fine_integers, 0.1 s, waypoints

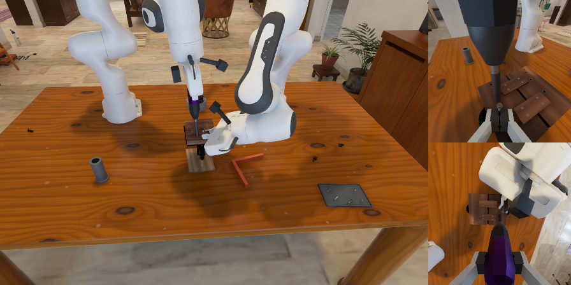R 436 -7 314, 0 9 -100, 99 15 2, 32. L 449 33 163, -38 -84 -38, -91 41 -1, 2. Camera 1118 3 669, -78 6 -63, 7 100 1
43630,-666,31444,-20120,-23318,-1112,3215,44923,3284,16251,10985,-17193,7493,158

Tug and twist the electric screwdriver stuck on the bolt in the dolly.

43496,-418,32196,-20070,-23273,-953,2450,44710,3308,15568,11033,-17205,7406,0
